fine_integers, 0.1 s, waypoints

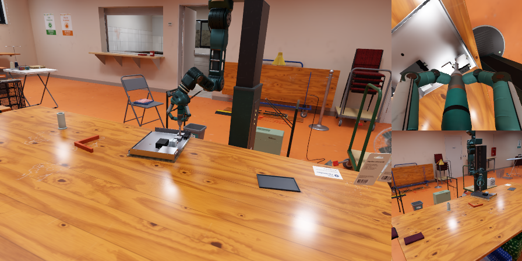R 154 281 115, 2 -5 -100, -76 -64 2, 24, tips 0 -21 136, 17 10 136, -17 10 136. Base. Camera -408 1351 494, 38 -86 -34, -91 -42 5
15439,28079,11530,28121,-13076,596,2374,0,-2066,13584,1744,1007,13615,-1706,985,13595,0,0,0

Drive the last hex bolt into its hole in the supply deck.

15449,28061,10874,28231,-13118,450,893,0,-773,12868,-257,-94,11933,201,-419,11810,-110,0,1
